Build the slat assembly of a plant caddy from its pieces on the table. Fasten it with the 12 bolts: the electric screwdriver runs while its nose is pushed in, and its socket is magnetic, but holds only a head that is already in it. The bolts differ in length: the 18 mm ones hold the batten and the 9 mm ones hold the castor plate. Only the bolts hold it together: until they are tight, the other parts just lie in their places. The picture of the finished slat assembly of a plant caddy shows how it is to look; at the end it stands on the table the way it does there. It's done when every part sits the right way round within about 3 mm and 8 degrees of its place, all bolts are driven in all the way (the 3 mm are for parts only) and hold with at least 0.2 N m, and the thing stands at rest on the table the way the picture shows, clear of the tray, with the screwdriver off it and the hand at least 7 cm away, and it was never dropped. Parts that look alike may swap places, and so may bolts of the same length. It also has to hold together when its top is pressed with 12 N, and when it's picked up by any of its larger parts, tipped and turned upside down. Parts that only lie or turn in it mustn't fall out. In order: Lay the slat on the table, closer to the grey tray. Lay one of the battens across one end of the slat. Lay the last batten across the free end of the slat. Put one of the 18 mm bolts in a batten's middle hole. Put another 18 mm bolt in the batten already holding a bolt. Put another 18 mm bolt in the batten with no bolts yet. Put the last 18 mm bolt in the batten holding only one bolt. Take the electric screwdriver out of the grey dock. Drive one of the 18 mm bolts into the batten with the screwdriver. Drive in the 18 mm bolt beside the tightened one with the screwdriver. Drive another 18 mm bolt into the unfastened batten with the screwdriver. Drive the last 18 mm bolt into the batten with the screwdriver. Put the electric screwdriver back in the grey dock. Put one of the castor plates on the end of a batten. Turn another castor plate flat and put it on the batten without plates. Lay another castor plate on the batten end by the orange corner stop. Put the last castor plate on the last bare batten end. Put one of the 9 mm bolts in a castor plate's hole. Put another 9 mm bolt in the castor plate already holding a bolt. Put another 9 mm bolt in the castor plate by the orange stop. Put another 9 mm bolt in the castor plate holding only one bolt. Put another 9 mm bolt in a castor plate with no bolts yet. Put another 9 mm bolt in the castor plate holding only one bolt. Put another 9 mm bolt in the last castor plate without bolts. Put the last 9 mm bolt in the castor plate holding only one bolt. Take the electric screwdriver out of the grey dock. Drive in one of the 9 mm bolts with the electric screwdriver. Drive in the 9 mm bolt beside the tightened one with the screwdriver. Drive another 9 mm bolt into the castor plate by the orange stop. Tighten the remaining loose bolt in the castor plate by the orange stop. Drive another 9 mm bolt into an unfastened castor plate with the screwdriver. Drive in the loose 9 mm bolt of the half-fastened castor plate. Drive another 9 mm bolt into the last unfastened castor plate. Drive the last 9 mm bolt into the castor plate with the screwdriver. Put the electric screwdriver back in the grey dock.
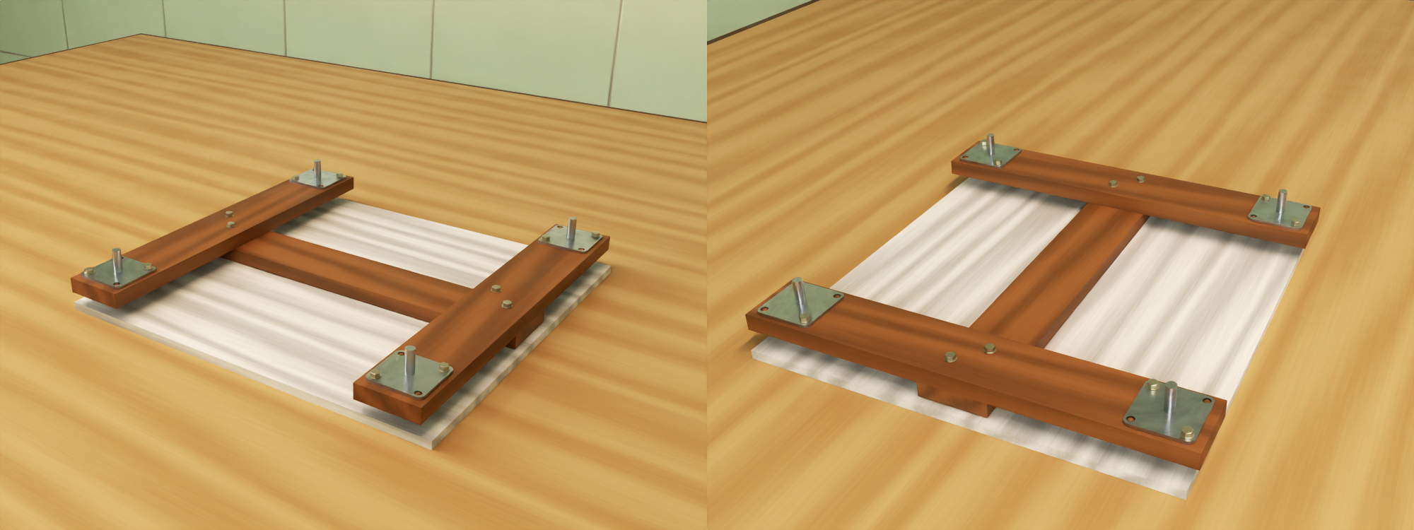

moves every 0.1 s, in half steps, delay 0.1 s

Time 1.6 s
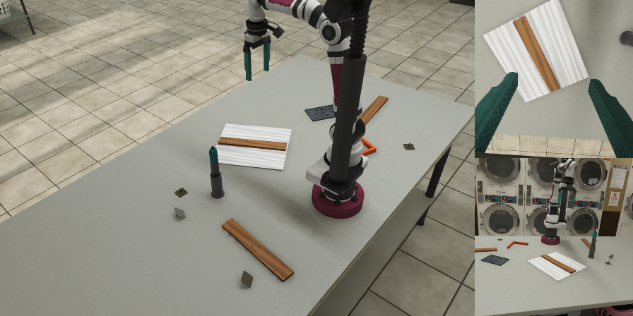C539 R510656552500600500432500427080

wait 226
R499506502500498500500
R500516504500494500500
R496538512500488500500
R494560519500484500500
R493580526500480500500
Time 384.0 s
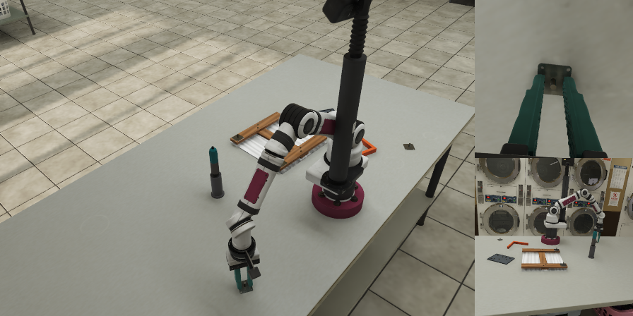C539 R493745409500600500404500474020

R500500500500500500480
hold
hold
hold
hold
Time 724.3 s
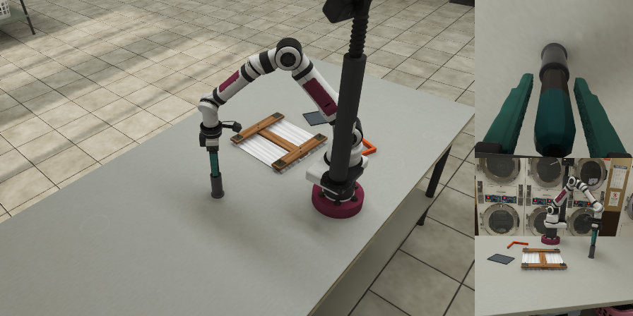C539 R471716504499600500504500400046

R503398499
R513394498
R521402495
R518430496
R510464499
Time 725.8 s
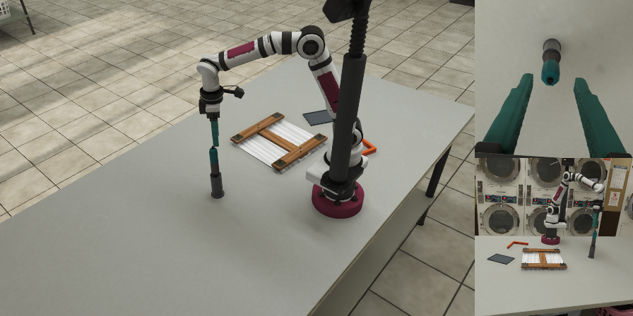C539 R474687503499600500504500400046

hold
hold
hold
hold
hold
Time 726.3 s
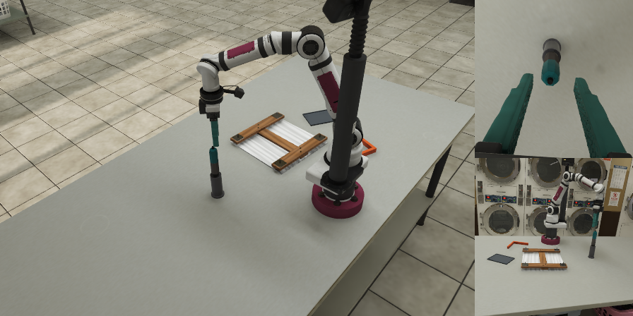C539 R474687503499600500504500400046

done
